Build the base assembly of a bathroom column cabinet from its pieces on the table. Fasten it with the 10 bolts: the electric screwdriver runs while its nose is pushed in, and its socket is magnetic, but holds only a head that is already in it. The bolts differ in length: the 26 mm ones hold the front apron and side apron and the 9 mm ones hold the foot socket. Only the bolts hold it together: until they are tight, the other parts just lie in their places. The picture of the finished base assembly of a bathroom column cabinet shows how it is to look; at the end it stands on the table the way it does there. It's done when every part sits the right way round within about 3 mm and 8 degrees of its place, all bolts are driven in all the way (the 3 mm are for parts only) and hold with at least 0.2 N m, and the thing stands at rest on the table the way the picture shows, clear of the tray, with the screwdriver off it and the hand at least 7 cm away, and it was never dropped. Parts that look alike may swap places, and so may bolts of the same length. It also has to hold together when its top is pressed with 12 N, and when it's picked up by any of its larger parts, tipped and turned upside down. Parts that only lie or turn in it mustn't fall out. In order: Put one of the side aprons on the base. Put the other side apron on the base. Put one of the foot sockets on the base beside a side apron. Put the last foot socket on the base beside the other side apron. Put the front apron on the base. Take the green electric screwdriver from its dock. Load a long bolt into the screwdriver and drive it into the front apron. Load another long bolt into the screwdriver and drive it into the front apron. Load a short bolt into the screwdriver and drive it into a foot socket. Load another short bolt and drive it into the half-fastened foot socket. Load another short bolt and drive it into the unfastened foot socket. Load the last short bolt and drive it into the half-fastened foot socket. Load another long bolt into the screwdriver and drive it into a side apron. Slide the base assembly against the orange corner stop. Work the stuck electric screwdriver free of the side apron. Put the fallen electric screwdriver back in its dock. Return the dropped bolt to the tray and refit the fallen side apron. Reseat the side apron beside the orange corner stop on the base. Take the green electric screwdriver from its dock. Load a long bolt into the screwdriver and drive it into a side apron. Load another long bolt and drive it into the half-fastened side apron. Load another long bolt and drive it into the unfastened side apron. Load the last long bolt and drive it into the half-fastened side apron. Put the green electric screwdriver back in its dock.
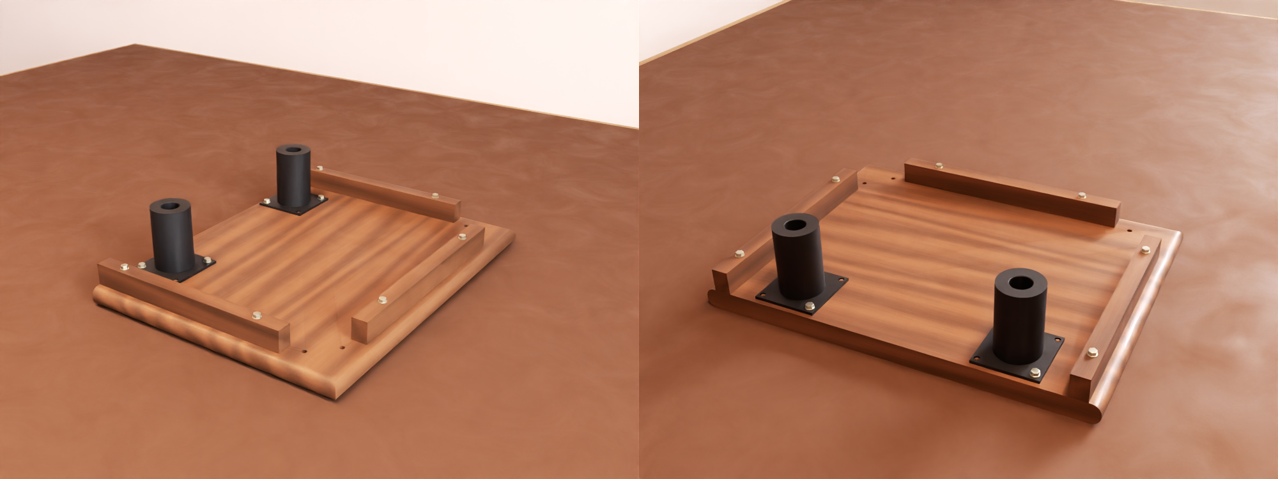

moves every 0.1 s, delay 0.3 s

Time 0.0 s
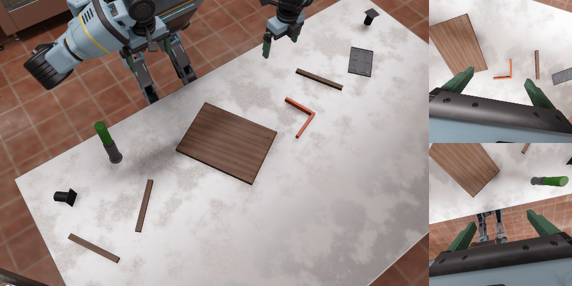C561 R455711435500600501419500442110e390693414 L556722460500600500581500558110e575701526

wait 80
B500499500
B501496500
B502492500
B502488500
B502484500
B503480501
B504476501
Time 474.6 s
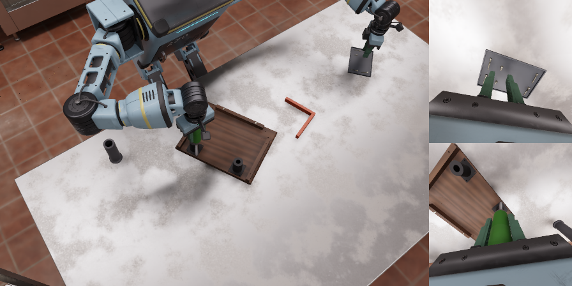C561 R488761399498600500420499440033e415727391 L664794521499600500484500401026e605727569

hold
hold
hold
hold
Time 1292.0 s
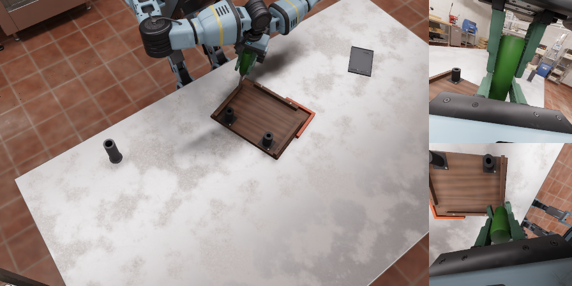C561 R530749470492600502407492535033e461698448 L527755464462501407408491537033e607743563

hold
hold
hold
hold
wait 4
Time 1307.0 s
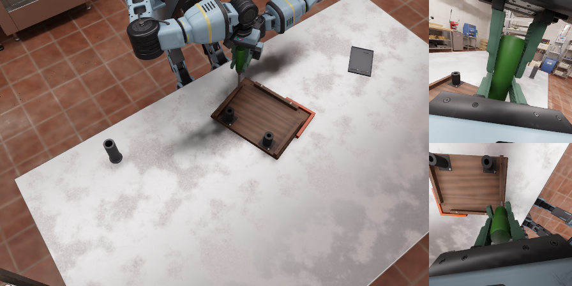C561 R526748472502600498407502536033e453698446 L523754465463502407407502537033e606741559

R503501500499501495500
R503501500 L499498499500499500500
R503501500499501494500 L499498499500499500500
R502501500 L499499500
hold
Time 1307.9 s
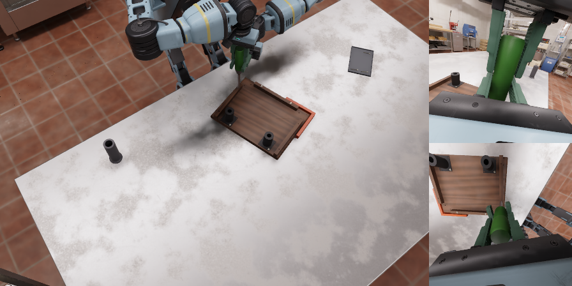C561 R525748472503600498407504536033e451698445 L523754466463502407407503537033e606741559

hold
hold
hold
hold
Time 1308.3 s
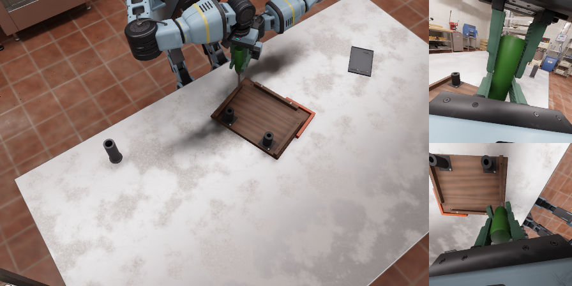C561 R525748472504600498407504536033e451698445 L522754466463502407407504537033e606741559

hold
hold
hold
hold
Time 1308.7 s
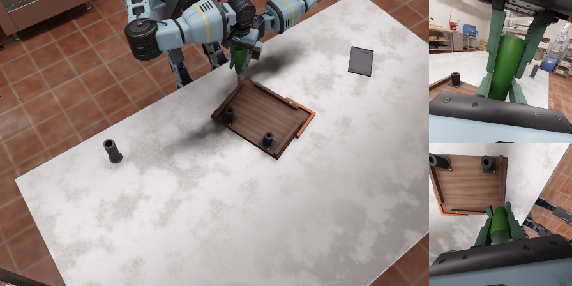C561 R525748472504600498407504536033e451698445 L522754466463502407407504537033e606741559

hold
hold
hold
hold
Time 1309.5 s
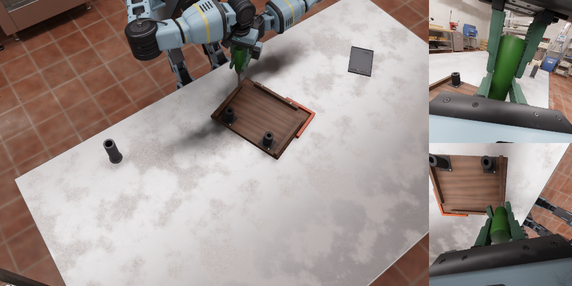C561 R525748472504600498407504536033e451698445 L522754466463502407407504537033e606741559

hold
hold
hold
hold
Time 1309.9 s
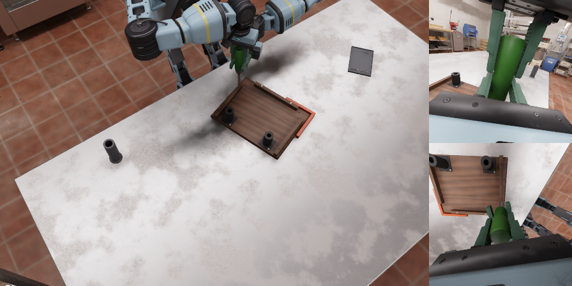C561 R525748472504600498407504536033e451698445 L522754466464502407407504537033e606740558

hold
hold
hold
hold
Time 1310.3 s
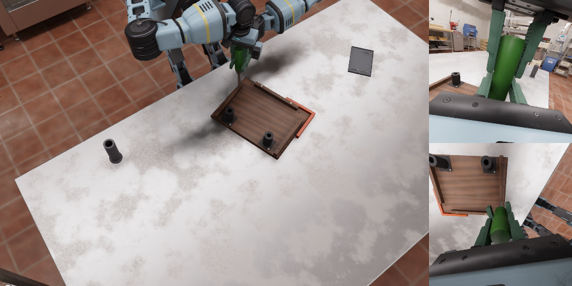C561 R525748472504600498407504536033e451698445 L522754466464502407407504536033e606740559

hold
R503501500
hold
hold
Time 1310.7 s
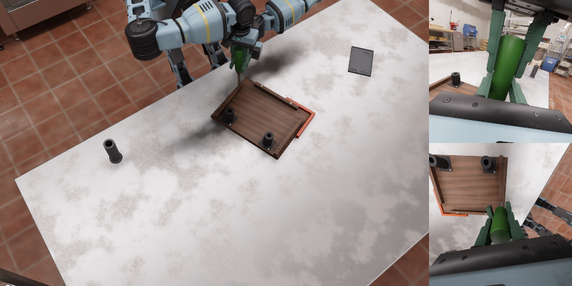C561 R525748472504600498407504536033e451698445 L522754466464502407407504537033e606741558

hold
hold
hold
hold
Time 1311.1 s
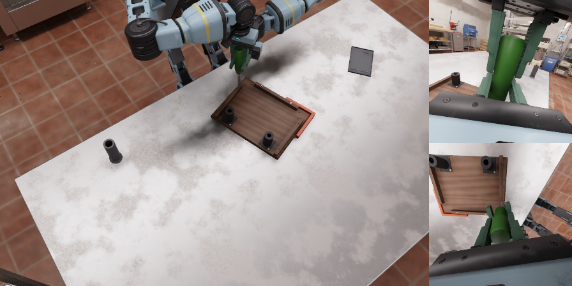C561 R525748472504600498407505536033e451698445 L522754466464502407407504537033e606740558

hold
hold
hold
hold
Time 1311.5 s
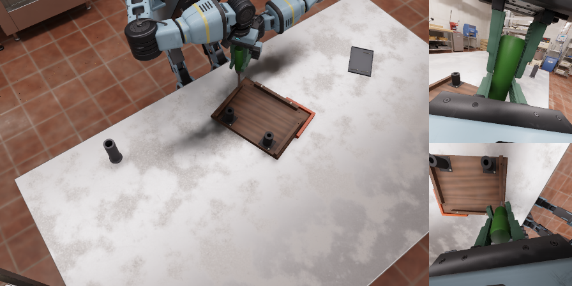C561 R525748472504600498407505536033e451698445 L522754466464502407407504537033e606740558

hold
hold
hold
hold
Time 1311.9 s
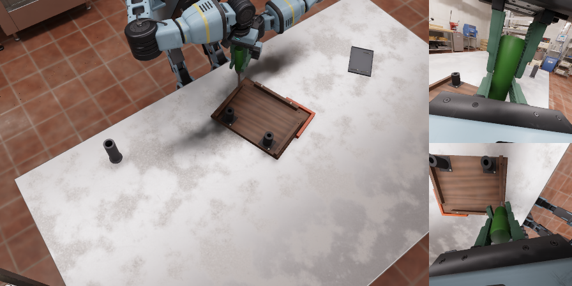C561 R525748472504600498407505536033e451698445 L522754466464502407407504536033e606740558

hold
hold
hold
hold
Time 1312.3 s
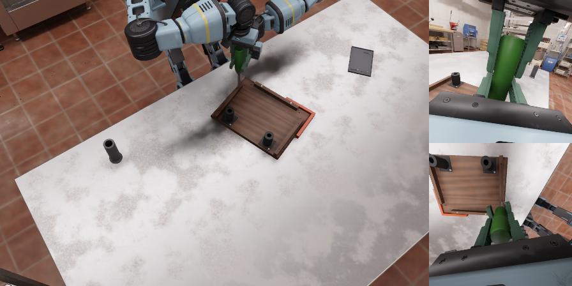C561 R525748472504600498407505536033e451698445 L522754466464502407407504537033e606741558

hold
hold
hold
hold
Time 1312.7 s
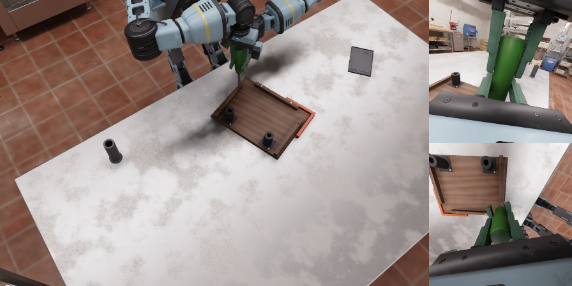C561 R525748472504600498407505536033e451698445 L522754466464502407407504536033e606740558

hold
hold
hold
hold
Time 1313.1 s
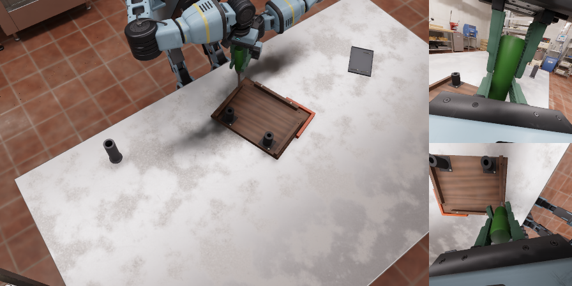C561 R525748472504600498407505536033e451698445 L522754466464502407407504536033e606740558

hold
hold
hold
R504501500499500495500
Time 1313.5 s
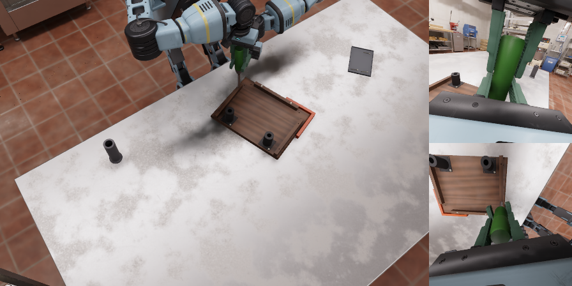C561 R525748472504600498407505536033e451698445 L522754466464502407407504536033e606741558

hold
hold
hold
hold
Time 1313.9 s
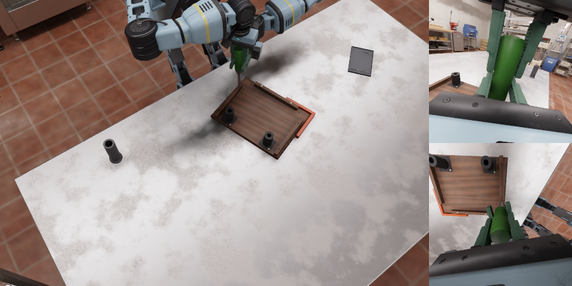C561 R525748472504600498407504536033e451698445 L523754466464502407407504536033e606741559

hold
hold
hold
hold
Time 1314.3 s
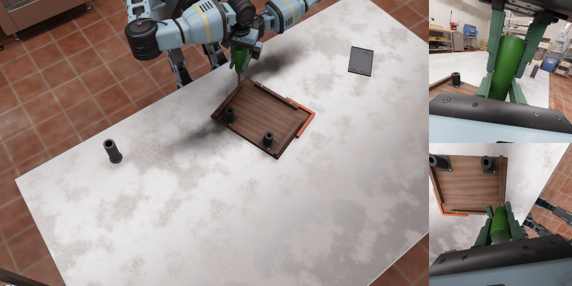C561 R525748472504600498407504536033e451698445 L523754466464502407407504536033e606741559

hold
hold
hold
hold
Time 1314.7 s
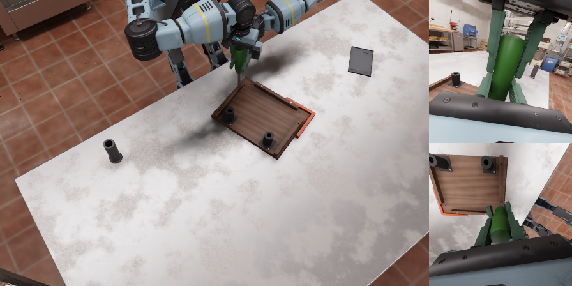C561 R525748472504600498407504536033e451698445 L523754466464502407407504536033e606740558

hold
hold
hold
hold
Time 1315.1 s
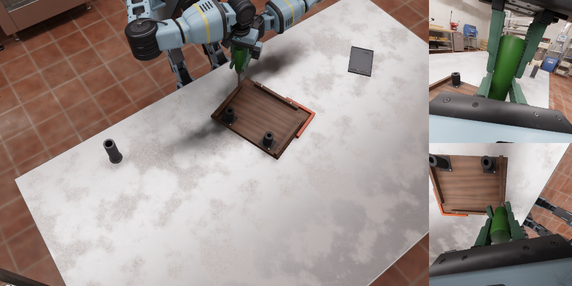C561 R525748472504600498407504536033e451698445 L523754466464502407407504536033e606741558

hold
hold
hold
hold
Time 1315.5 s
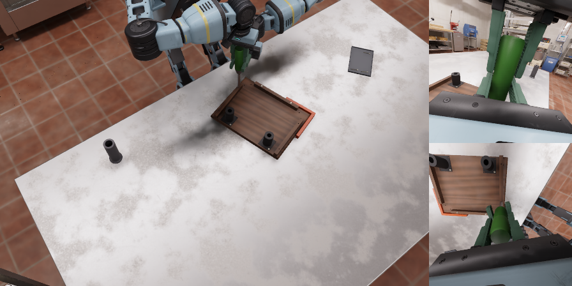C561 R525748472504600498407504536033e451698445 L523754466464502407407504536033e606740558

hold
hold
L500499500
R503502500 L499500500
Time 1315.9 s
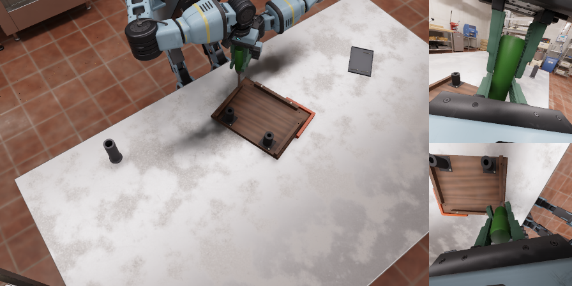C561 R525748472504600498407504536033e451698445 L523754466464502407407504536033e606741558

R503504500 L500502500
R504504500 L500503499
R504505500 L500504499
R503505500 L500505499
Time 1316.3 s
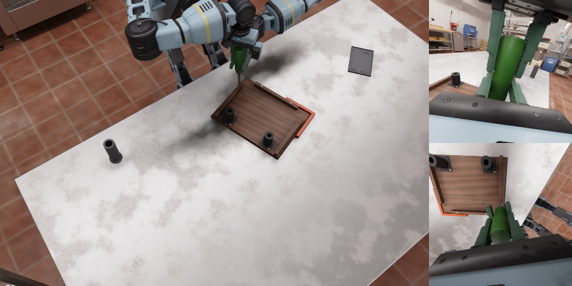C561 R525749472504600498407505536033e451698445 L522755466464502407407504536033e606741559

R503505500 L500505499
R504505500 L500505499
L501505499
hold
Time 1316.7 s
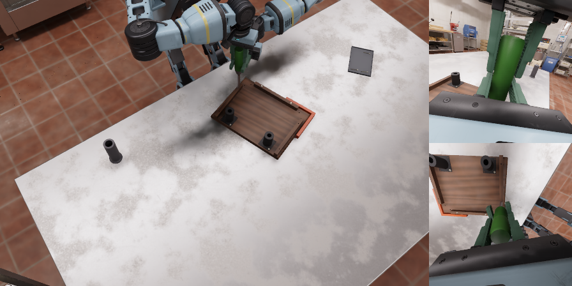C561 R525749472504600497407505536033e451699445 L522755466464501407407505536033e606743559

hold
hold
hold
hold
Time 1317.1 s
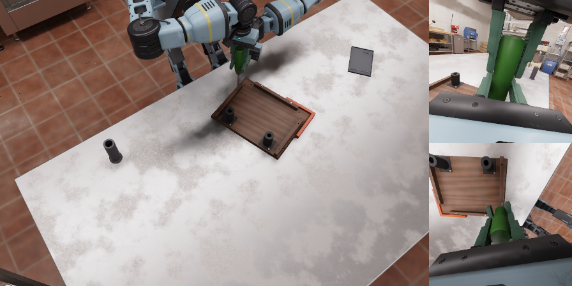C561 R525750473502600495406503535033e453698446 L523755466464499407407503536033e605744560

hold
hold
hold
hold
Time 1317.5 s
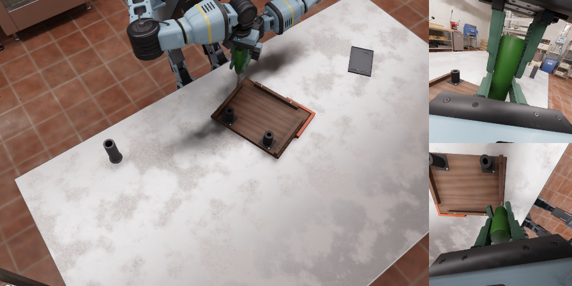C561 R525750472504600498407505536033e451699445 L522756466464502407407504536033e606742559

L500505497
hold
hold
hold
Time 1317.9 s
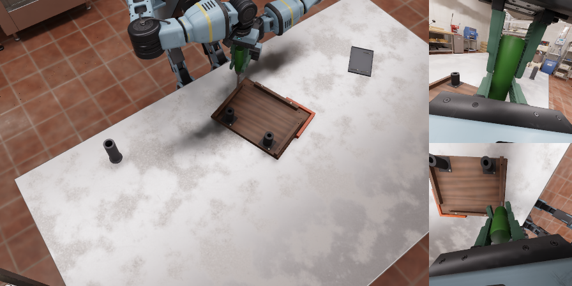C561 R525750473502600495406503535033e453698446 L523756466464499407407502536033e605744560

hold
hold
hold
R503504497502501493521 L500505497502499499527
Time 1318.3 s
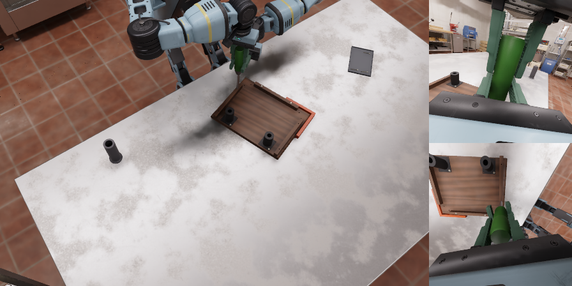C561 R525750473502600496407503536033e453699446 L522756466463500407407503537033e606743560

hold
R501504498 L500502498501500499500
hold
L501500503
L503502505
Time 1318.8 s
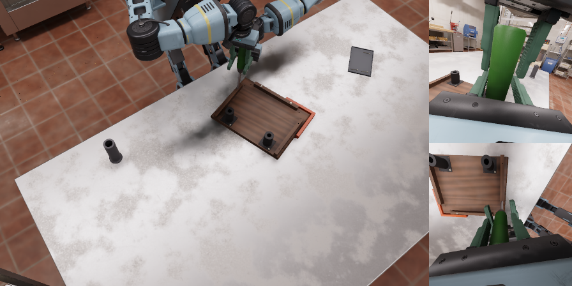C561 R526751472505600497407506537054e451700445 L522757465464501407407503536060e605743559

L505504509
L507505517
L508506523e509502519
L510508526
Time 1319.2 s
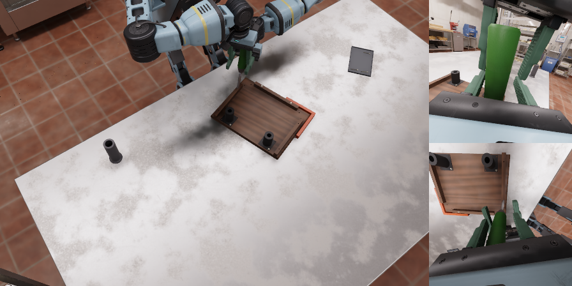C561 R526751472508600497407508537054e450700445 L523757467464502407407503536060e607743561

L510507526
L509506522
L507504516
L504503510
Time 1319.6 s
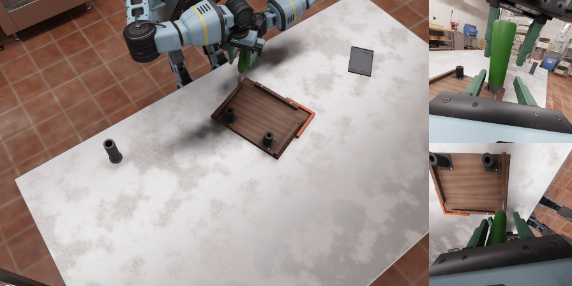C561 R526751472508600498407509537054e450700445 L527760477464502407407503536060e611745571

L502502506
hold
hold
hold
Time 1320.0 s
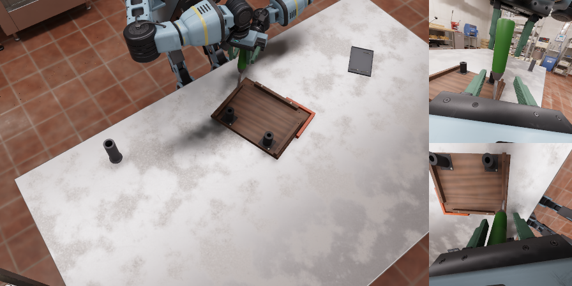C561 R526751472508600498407509537054e450700445 L530762484464502407407503536060e613746577

hold
hold
hold
hold
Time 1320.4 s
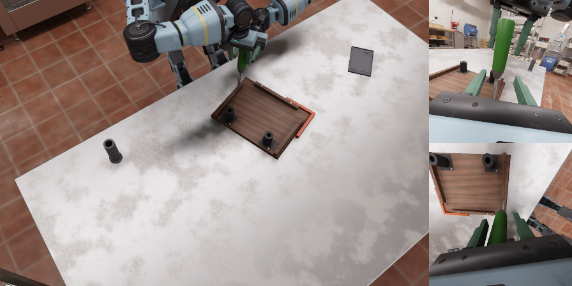C561 R526751472508600497407509537054e450700445 L530762484464502407407503536060e613746577

hold
hold
hold
hold
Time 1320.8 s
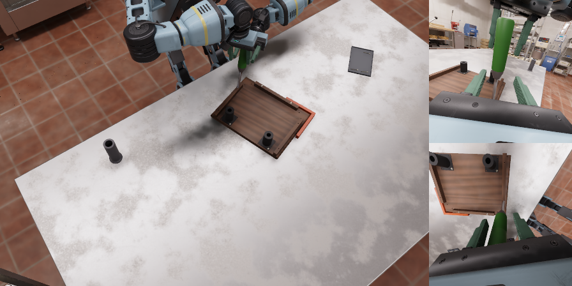C561 R526751472508600497407509537054e450700445 L530762484464502407407503536060e613746577

hold
hold
hold
hold
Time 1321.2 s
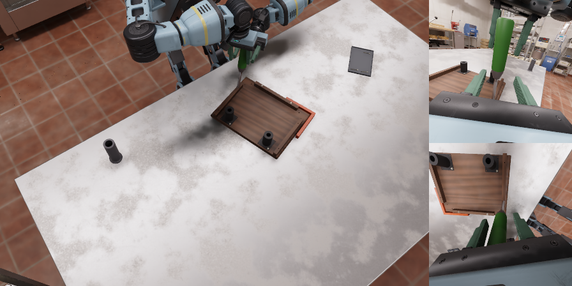C561 R526751472508600497407509537054e450700445 L530762484464502407407503536060e613746577

hold
hold
hold
hold
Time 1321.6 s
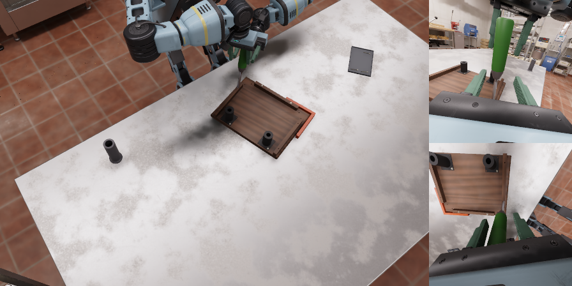C561 R526751472508600497407509537054e450700445 L530762484464502407407503536060e613746577

hold
hold
hold
hold
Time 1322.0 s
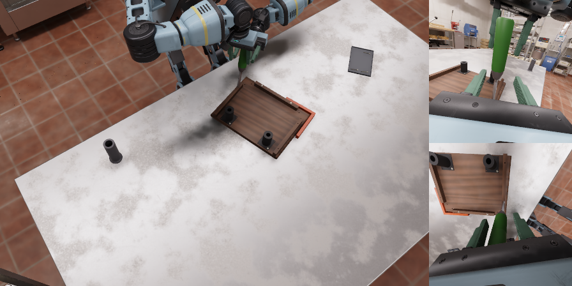C561 R526751472508600497407509537054e450700445 L530762484464502407407503536060e613746577

hold
hold
hold
hold
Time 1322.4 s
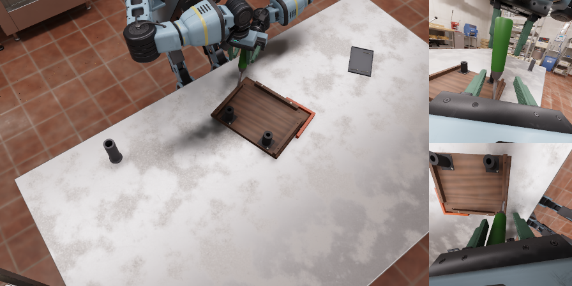C561 R526751472508600497407509537054e450700445 L530762484464502407407503536060e613746577

hold
hold
hold
hold
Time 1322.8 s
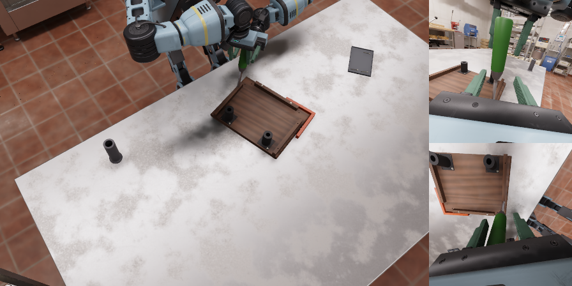C561 R526751472508600497407509537054e450700445 L530762484464502407407503536060e613746577

hold
hold
hold
hold
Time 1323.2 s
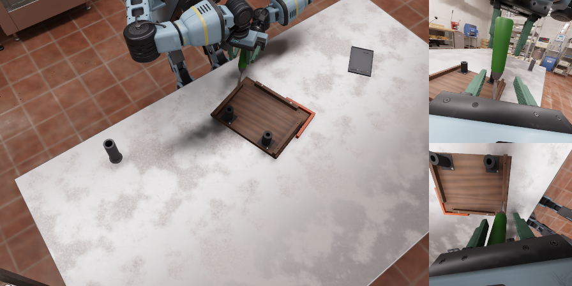C561 R526751472508600497407509537054e450700445 L530762484464502407407503536060e613746577

hold
hold
hold
hold
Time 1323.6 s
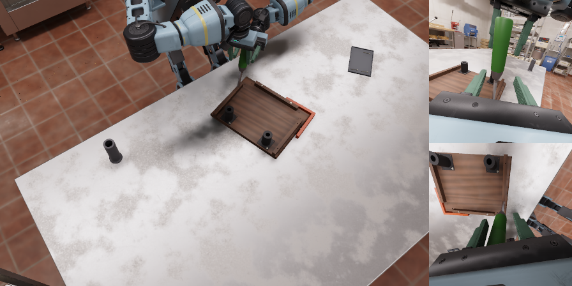C561 R526751472508600497407509537054e450700445 L530762484464502407407503536060e613746577

hold
hold
hold
hold
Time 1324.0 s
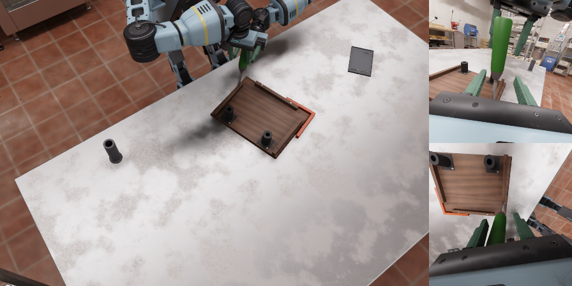C561 R526751472508600497407509537054e450700445 L530762484464502407407503536060e613746577

hold
hold
hold
hold
